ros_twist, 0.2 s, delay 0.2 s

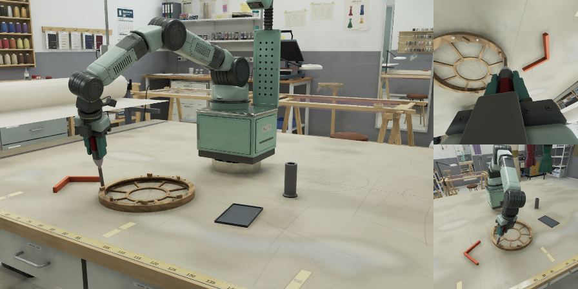R 555 -182 159, -31 -22 -93, 23 -96 15, 32. Camera 1460 827 465, -83 -52 -22, -53 85 0

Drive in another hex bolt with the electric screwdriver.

twist: {linear: {x: 0.010, y: 0.007, z: 0.080}, angular: {x: 0.11, y: -0.17, z: 0.00}}
gripper: {position: 0.000}
